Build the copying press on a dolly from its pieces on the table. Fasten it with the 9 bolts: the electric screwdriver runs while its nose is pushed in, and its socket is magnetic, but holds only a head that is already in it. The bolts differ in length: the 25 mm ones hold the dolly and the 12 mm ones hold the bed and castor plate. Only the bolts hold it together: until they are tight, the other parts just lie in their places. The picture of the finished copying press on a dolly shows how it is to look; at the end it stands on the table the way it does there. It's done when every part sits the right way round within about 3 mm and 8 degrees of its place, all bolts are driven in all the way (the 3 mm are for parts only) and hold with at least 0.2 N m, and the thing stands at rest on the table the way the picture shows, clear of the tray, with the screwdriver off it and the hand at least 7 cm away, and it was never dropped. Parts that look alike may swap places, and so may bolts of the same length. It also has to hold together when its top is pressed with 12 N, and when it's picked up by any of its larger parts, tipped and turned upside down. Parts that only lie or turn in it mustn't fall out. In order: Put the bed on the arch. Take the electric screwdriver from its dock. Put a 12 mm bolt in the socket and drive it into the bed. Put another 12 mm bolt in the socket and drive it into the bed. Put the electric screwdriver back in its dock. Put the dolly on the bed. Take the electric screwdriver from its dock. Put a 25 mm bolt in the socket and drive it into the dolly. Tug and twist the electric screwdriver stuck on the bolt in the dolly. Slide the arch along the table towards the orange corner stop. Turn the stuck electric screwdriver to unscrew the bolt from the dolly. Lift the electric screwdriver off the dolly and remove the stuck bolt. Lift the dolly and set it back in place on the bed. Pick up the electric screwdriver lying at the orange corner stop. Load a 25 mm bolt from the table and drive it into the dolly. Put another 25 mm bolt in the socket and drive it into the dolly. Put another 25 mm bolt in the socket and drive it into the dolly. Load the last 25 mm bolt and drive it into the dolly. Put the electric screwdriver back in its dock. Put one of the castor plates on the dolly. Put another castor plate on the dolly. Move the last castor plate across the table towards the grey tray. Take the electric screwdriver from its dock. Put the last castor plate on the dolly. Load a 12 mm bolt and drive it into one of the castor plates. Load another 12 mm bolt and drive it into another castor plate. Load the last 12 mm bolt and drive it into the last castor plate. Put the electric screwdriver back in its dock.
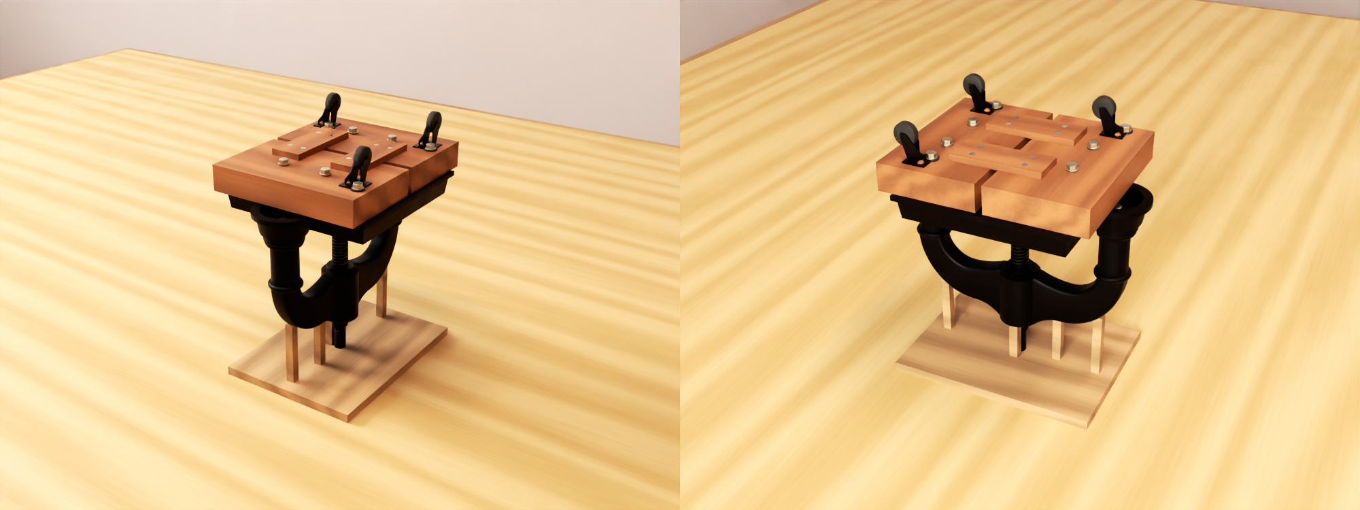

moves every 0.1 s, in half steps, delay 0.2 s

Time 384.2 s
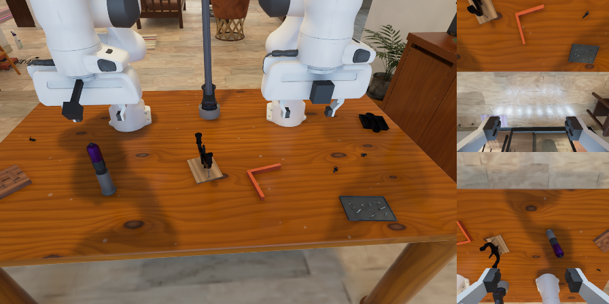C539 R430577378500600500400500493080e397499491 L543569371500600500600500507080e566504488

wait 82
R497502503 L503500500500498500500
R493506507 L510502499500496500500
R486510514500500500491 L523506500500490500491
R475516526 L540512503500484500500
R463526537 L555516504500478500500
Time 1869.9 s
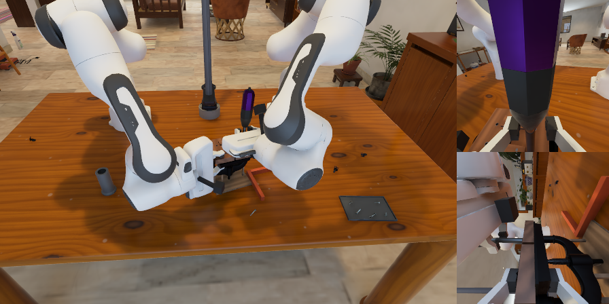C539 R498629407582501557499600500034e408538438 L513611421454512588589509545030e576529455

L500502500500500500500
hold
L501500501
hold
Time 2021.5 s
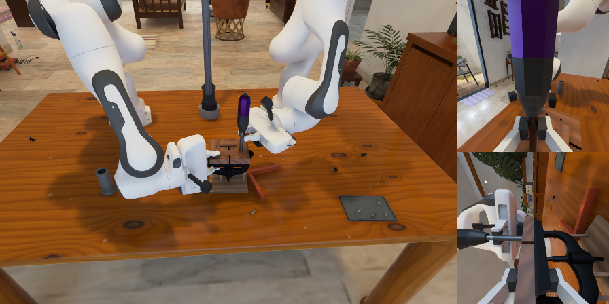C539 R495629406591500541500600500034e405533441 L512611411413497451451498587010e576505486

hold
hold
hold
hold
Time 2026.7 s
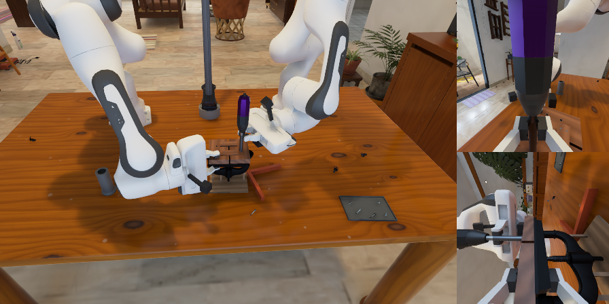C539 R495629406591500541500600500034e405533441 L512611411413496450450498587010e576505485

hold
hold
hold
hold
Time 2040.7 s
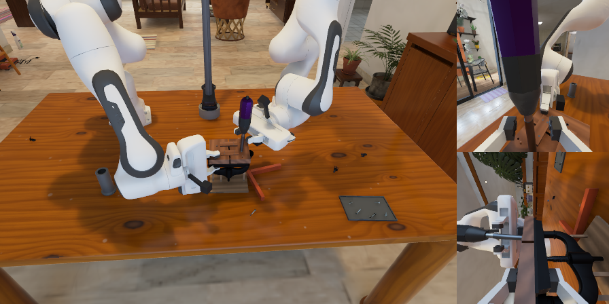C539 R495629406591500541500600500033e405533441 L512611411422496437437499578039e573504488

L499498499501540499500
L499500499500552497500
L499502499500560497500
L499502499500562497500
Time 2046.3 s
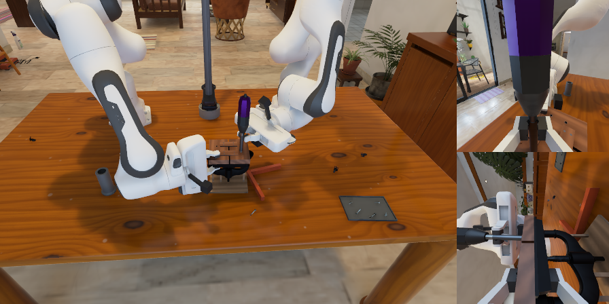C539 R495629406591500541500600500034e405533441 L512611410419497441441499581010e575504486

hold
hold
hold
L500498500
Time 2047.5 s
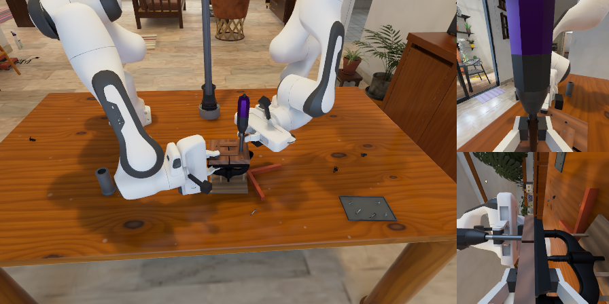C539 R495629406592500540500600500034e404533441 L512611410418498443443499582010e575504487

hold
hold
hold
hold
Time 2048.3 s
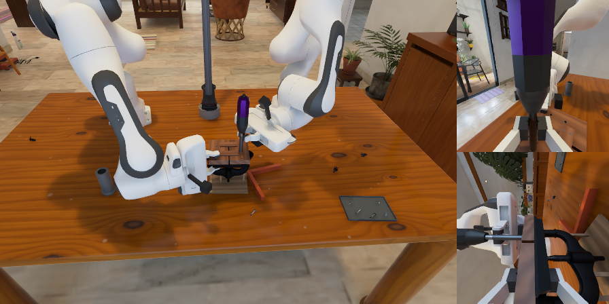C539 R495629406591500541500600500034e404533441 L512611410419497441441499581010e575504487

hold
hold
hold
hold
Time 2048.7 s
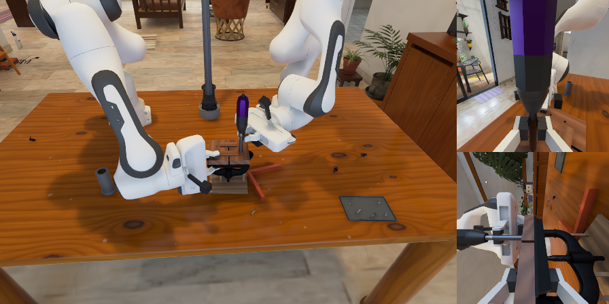C539 R495629406591500541500600500034e404533441 L512611410419497442442499581010e575504487

L497500500
hold
hold
hold
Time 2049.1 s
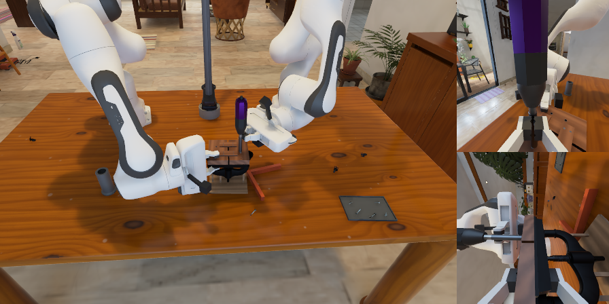C539 R495629406591500541500600500034e404533441 L512611410419497442442500581000e575504487

hold
hold
hold
hold
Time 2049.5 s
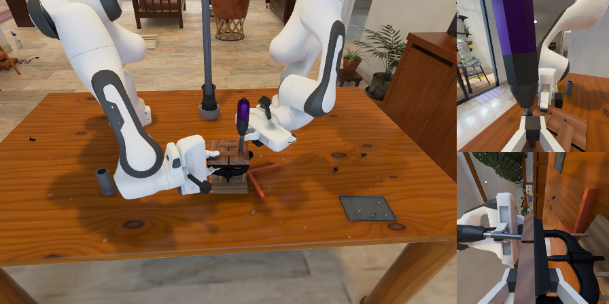C539 R495629406591500541500600500033e404533441 L512611410419497441441501581000e575504487

hold
L494500497499500501540
hold
hold
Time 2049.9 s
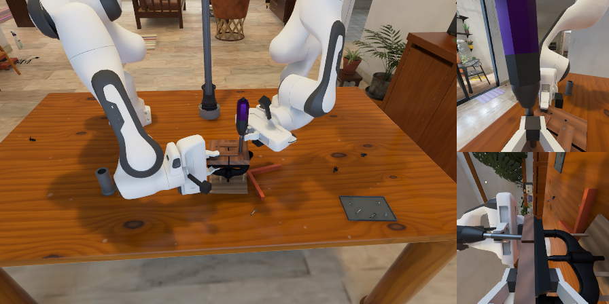C539 R495629406591500541500600500033e404533441 L512611410419497441441501581000e575504487

hold
hold
hold
hold
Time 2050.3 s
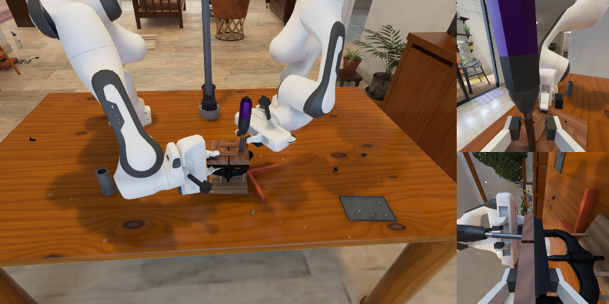C539 R495629406591500541500600500034e404533441 L511611410419496441441501581040e575505486

L500498500500508500500
L497498500501520499500
L497500500501534499500
L497500500500550497500
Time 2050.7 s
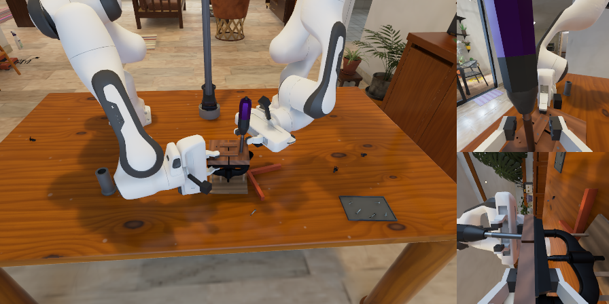C539 R495629406591500541500600500033e405533441 L511611410417496445445501583040e576505486

L499500499501558496500
L499500499501560496500
L499500501500560497500
L499500501501560499500
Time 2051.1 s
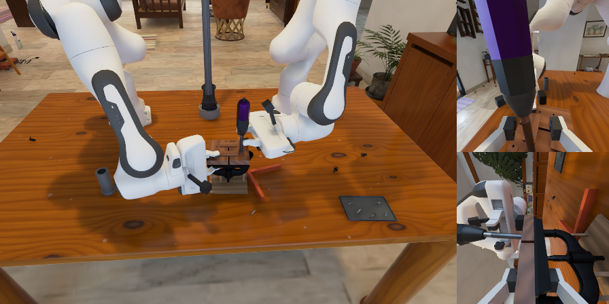C539 R495629406591500541500600500033e404533441 L510611410402499479479501598040e581508480

L499500501501560499500
L500502503501560499500
L503502503501558501500
L501500504501558501500
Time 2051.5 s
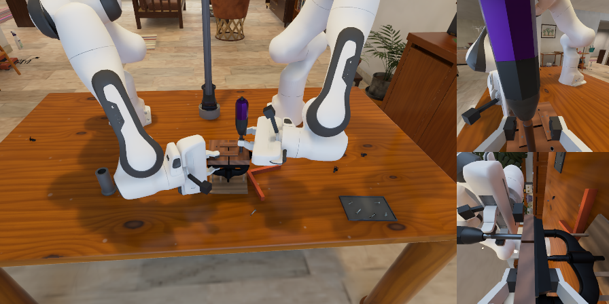C539 R495629406591500541500600500033e404533441 L510611410403500523523500597040e586516470

L501500504501560501500
L501500504501560501488
L503500506503560503500
L501498504503560503500
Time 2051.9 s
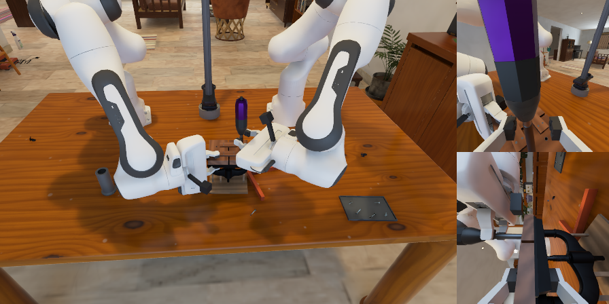C539 R495629406591500541500600500033e404533441 L511611411422500562562499578040e587527458

L500500503503552503500
L499500501503540503500
L501498501503526503500
L499498501501512504472
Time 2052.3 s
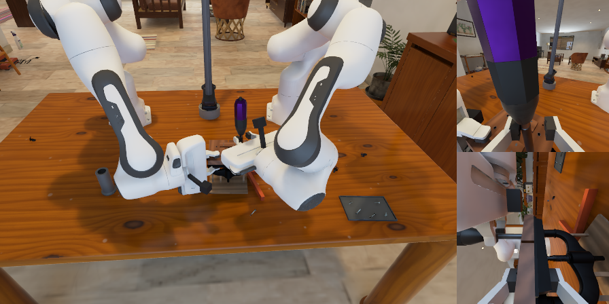C539 R495629406591500541500600500033e405533441 L512611412452498588588498548028e582541448

hold
hold
hold
hold
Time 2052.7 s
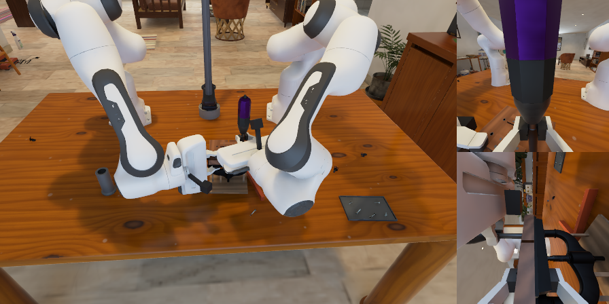C539 R495629406591501541499600500034e405533441 L512611412459496591591499541011e580546445

L500500500499494501500
L500500500499486501500
L500500497499474501500
L500500497499464501500
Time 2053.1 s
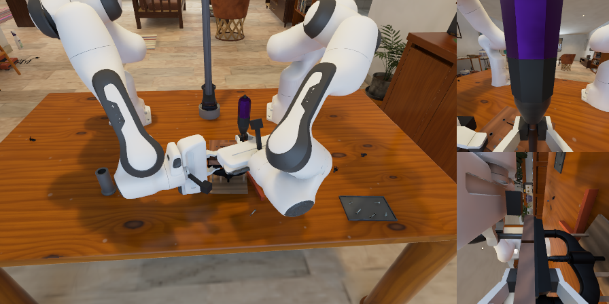C539 R495629406591501541499600500034e405533441 L511611412457496590590498543010e580546445

L501500499497460503500
L500500500496462501500
L500500497497460500500
L500500497499458501500e524456535
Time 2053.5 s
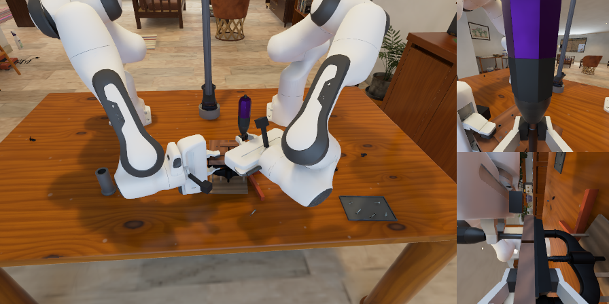C539 R495629406591501541499600500033e405533441 L511611412436496577577498564010e585538450

L503500497497456503500
L503500497499458501500
L503500497499460501500
L503500497497458500500
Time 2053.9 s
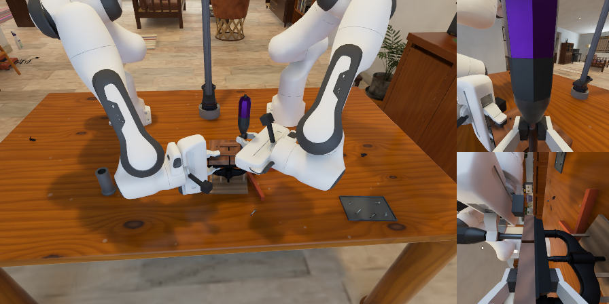C539 R495629406591501541500600500033e405533441 L511611411417496556556498583011e589529457

L504500499497460500500
L504500499499462499500
L504500499497458500500
L504500499499460499500
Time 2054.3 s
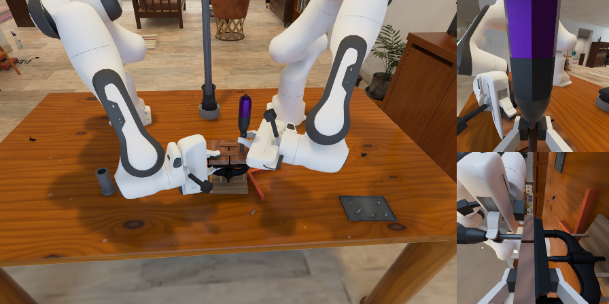C539 R496629406591501541500600499033e405533441 L511611411404496528528499596010e589521465

L504500499500462500500
L504500499499460501500
L504500501497462500500
L503500500499460499500
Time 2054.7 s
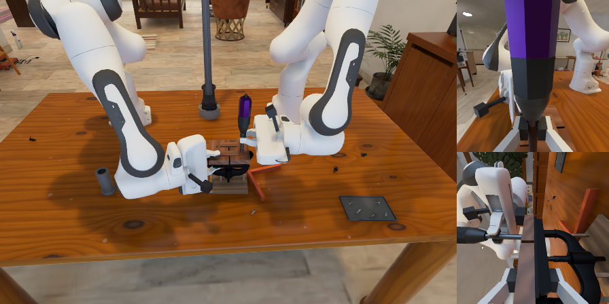C539 R495629406591501541500600499034e405533441 L511611410400496499499498600010e587514473

L503500500499460499500
L501498501497460500500
L501498501499462499500
L501500501500462500500
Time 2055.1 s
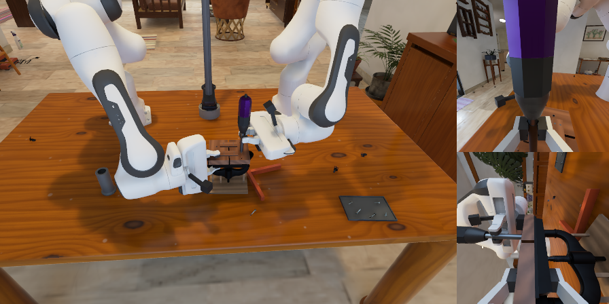C539 R495629406591500541500600499034e405533441 L511611410406496466466498594010e581508481

L501500501499466499500
L500502503499472499500
L500500503499486499500
L500502503497494500500
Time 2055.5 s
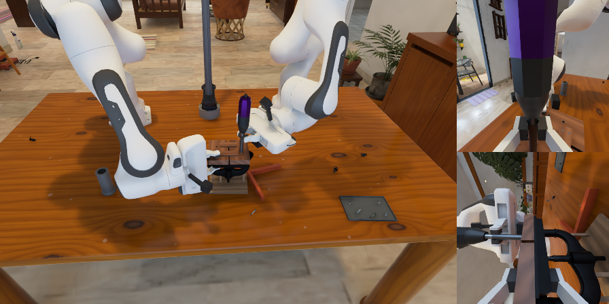C539 R495629406591501541500600499034e405533441 L511611409418497443443498582010e576505486

hold
hold
L500500503
hold
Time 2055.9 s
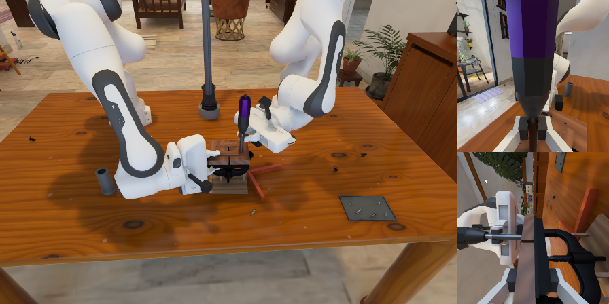C539 R495629406591500541500600499034e405533441 L511611409419497442442498581010e576505486

hold
hold
hold
hold
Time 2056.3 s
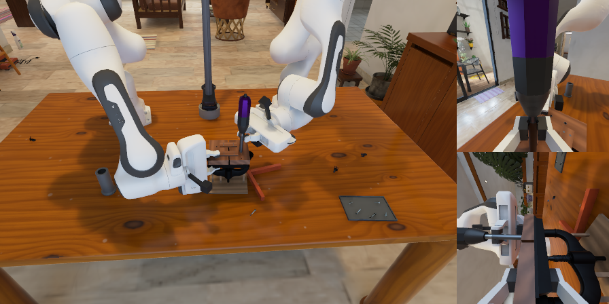C539 R495629406591500541500600499034e405533441 L512611410419497441441498581010e576505486

hold
hold
hold
hold
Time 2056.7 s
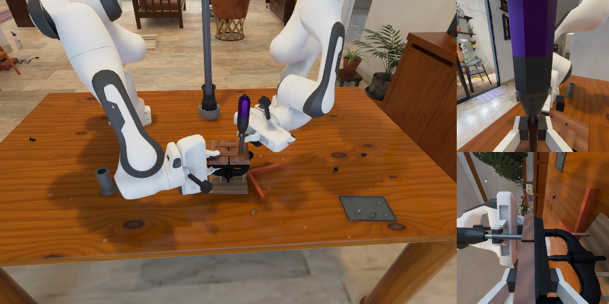C539 R495629406591500541500600499034e405533441 L512611410420496440440498580010e576505486

hold
hold
hold
hold
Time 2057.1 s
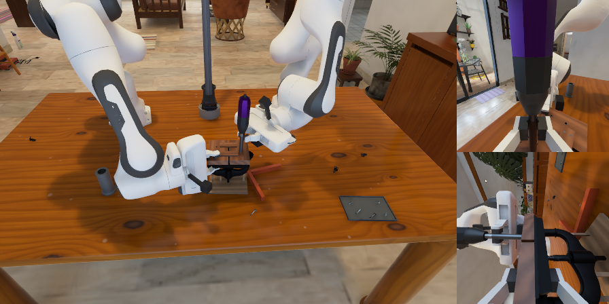C539 R495629406591500541500600500034e405533441 L512611410420496440440498580010e576505486

hold
hold
hold
hold
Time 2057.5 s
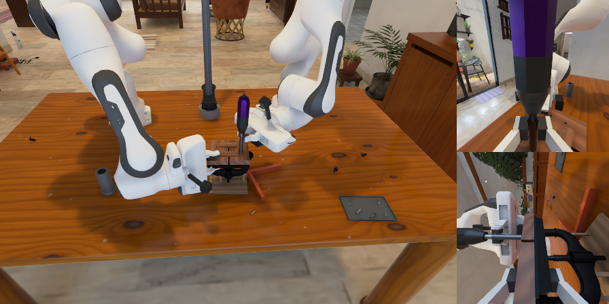C539 R495629406591500541500600500034e405533441 L512611410419497441441498581010e576505486

hold
hold
hold
hold
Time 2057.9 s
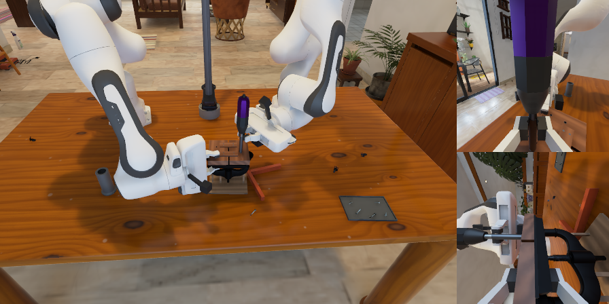C539 R495629406591500541500600500034e404533441 L512611410419497441441498581010e576504487

hold
hold
hold
hold
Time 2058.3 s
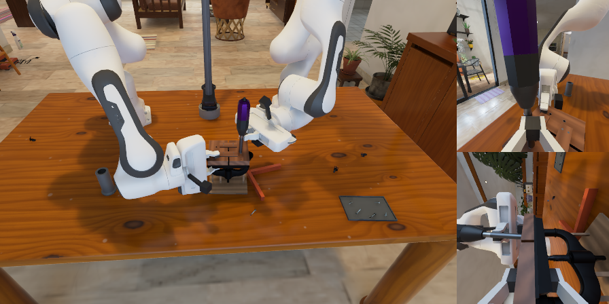C539 R495629406591500541500600500033e404533441 L512611410419497441441499581000e576504486

hold
hold
hold
hold
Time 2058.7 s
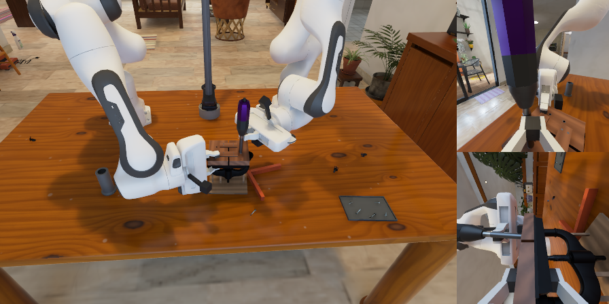C539 R495629406591500541500600500033e404533441 L512611410419497441441499581000e576504487

hold
hold
hold
hold
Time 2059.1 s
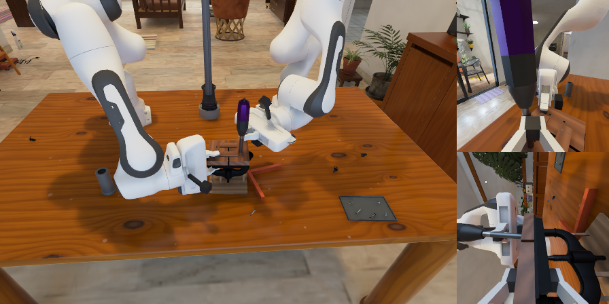C539 R495629406591500541500600500033e404533441 L512611410419497441441499581000e576505486

hold
hold
hold
L497500497500500500540
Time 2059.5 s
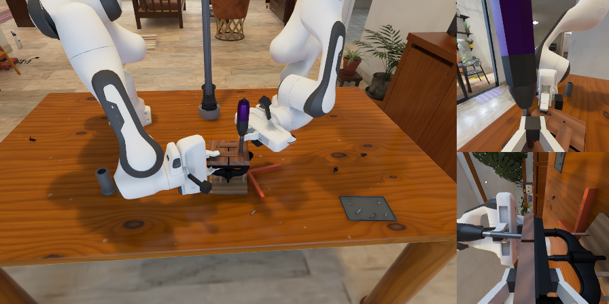C539 R495629406591500541500600500033e404533441 L512611410419496441441499581000e576505486

hold
hold
hold
hold
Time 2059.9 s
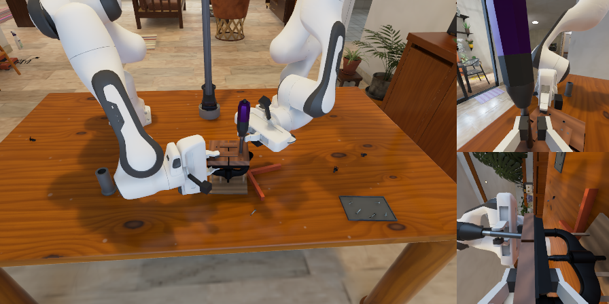C539 R495629406591500541500600500033e404533441 L512611410419497441441499581017e576505486

hold
L501500501500502500500
L500500500500510500500
L499500499501522499500
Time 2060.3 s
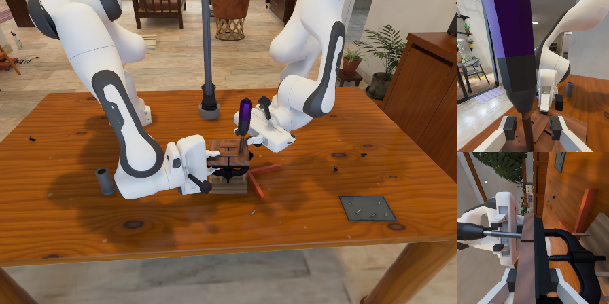C539 R495629406591500541500600500033e404533441 L511611410419496442442499581040e576505486

L497500497500538497500
L497500497500552497500
L499500496500558497500
L499500496500560497500
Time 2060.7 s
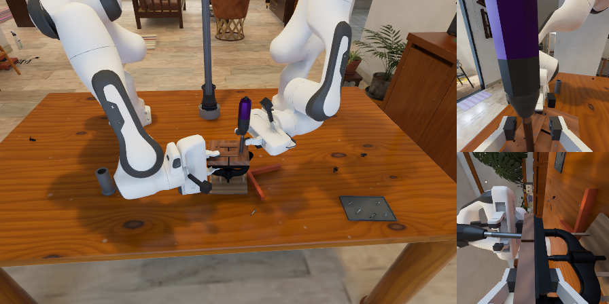C539 R495629406591500541500600500033e404533441 L511611409407498465465499593040e580507482

L497502497500560497500
L497502500500560497500
L499500501501560499500
L501500501501560499500
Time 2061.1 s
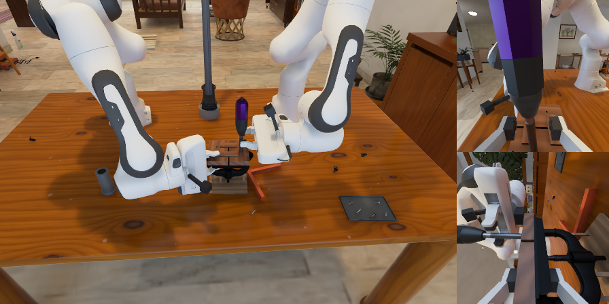C539 R495629406591500541500600500033e404533441 L510611409400499508508500600040e587515472

L501500504500560500500
L501500504501558501500
L500500503501558501500
L500500503501560501488
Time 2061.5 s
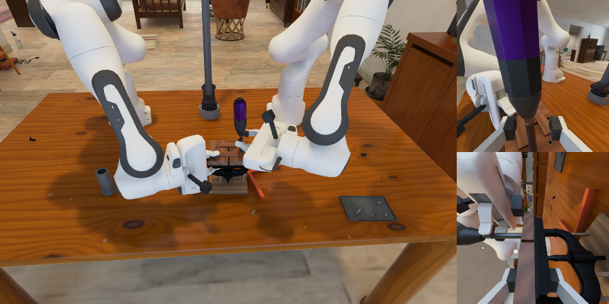C539 R495629406591500541500600500033e405533441 L511611410414500550550498586040e588525460

L501500504503560503500
L501502504503560503500
L501502501501550504500
L501498501501538504500
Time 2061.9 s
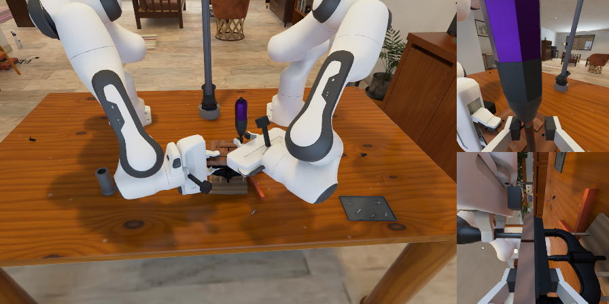C539 R495629406591500541500600500033e404533441 L511611410439499579579498561028e586536451

L501498501503522503500
L497498503503508503472
hold
L497498500500500500500
